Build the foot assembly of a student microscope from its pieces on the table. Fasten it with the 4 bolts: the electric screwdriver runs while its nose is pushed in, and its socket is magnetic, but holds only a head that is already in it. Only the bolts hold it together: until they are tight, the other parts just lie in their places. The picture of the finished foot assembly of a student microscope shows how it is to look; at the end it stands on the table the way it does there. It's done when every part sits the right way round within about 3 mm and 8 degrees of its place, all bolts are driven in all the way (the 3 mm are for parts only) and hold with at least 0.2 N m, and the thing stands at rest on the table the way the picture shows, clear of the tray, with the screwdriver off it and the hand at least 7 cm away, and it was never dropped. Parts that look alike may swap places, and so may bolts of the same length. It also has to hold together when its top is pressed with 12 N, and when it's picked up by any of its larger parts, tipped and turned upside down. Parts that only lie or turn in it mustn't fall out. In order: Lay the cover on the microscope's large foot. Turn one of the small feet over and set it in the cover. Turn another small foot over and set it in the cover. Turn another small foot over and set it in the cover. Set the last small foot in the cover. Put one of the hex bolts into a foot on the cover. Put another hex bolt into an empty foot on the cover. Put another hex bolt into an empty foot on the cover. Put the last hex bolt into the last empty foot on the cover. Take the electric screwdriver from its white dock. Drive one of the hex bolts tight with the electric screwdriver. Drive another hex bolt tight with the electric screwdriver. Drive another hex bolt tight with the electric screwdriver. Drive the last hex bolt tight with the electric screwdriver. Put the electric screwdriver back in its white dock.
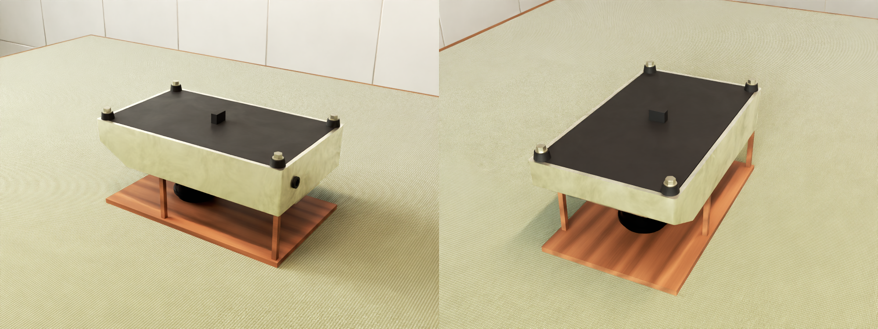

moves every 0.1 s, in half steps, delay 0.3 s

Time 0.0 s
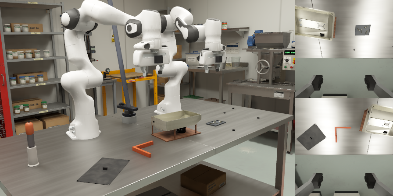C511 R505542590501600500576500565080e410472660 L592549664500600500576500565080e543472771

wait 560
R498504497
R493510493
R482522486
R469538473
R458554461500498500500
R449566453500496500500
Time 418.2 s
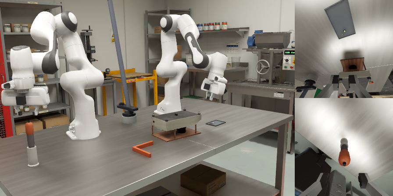C511 R367578558500600500600500493055e378478666 L594598696473596492532501405018e549473768

L517578510503534483500
L512566506502522489500
L510548503501512494500
L504532502
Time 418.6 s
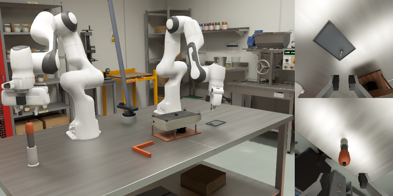C511 R367579558500600500600500493055e378478666 L600617697488599499495498400018e559477754

L501516502
hold
hold
hold
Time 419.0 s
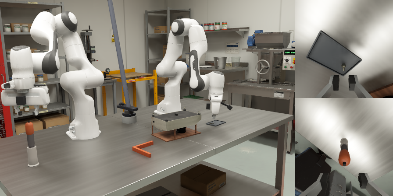C511 R367579558500600500600500493055e378478666 L602627698493600501483500402018e566482745

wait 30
L502502499
L502508499
L502514499
L500520500
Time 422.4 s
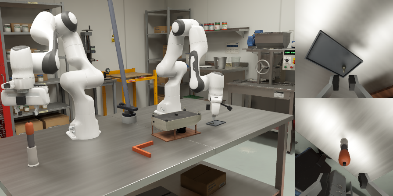C511 R367579558500600500600500493055e378478666 L602628698493600501483500401018e566482744

L498524501500498500500
L500524503
L500518500
L500514500
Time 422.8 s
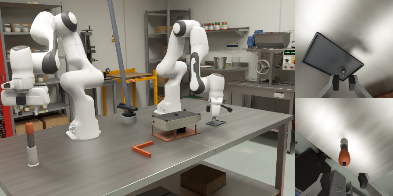C511 R367579558500600500600500493055e378478666 L602631698493600501483500401018e568484742

L502512499
L500508500
L499504498
L500502500
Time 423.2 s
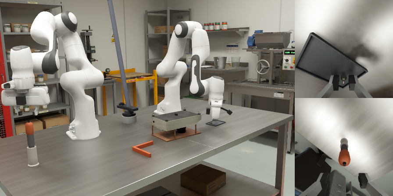C511 R367579558500600500600500493055e378478666 L602635698493600501484500401018e571486739

hold
hold
L500500500500500500482
hold
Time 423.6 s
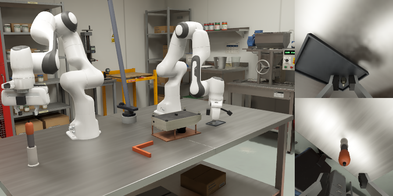C511 R367579558500600500600500493055e378478666 L602636698493600501484500401018e571487738

hold
hold
hold
hold
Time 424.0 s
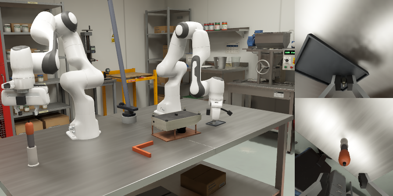C511 R367579558500600500600500493055e378478666 L602636698493600501484500401011e572487738

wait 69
L500498500
L500494500
L498486501
L498476501
L499466498
L497458495500500497500
L489452488502498496500
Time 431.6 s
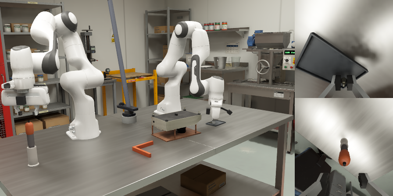C511 R367579558500600500600500493055e378478666 L602634698493600501484500401011e571486739

L477442477504496492500
L462436468505494487500
L453428458507494483500
L446426452509494481500
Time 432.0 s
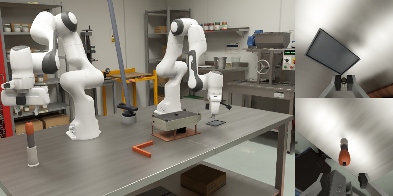C511 R367578558500600500600500493055e378478666 L601625697495600502486501401011e565481745

L446424448508492480500
L444430449508490477500
L443442445509490474500
L439458443510488469500
